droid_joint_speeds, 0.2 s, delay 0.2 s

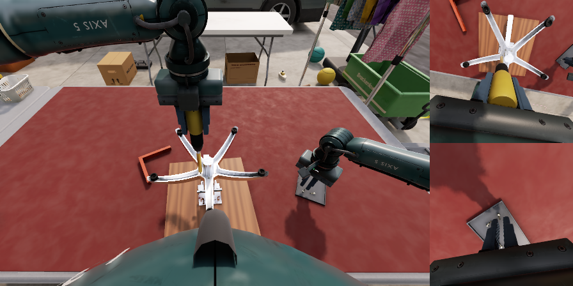R joints 55 57 -79 94 -110 73 -97, 437 -311 42, -1 1 -100, 70 71 0, 10. L joints 104 23 -90 103 -76 92 79, 404 42 330, -1 -1 -100, -1 -100 1, 34. Torso joints 432. Base. Head 0 47. Camera 109 0 600, 68 0 -73, 0 -100 0

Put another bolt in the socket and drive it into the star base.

[0.00, 0.00, 0.00, 0.00, 0.00, 0.00, 0.00, 0.91, -0.02, -0.03, -0.01, -0.03, -0.02, -0.01, -0.01, 1.00, 0.000, 0.000, 0.000, 0.00, 0.00, 0.00]
